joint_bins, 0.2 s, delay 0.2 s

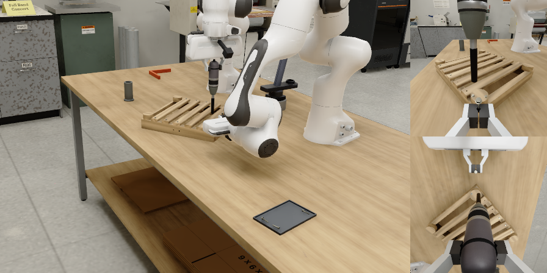R joints 41 28 16 88 -8 65 -27, 462 201 283, 0 1 -100, 100 -7 0, 35. L joints -27 33 10 133 66 91 15, 461 272 119, -9 -100 0, -100 9 0, 2. Camera 1286 1488 658, -49 -79 -38, -86 52 3

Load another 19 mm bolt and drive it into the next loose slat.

128 137 135 108 123 141 88 0 128 128 128 128 128 128 128 0
